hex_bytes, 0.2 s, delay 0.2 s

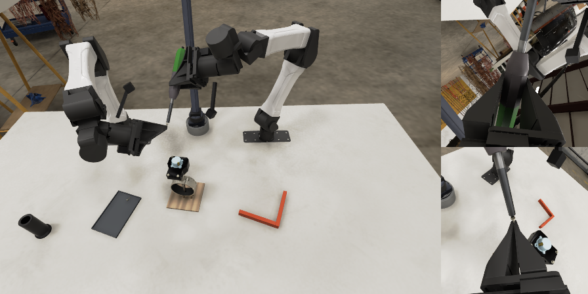R -188 465 498, 84 50 21, 50 -54 -67, 2. L -147 383 591, -92 25 29, -38 -73 -57, 30. Camera 717, -3 75 66, 100 3 0

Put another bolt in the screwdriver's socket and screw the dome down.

8137FE7FC80680B805FFF7F87FD80380B7F0805BAF
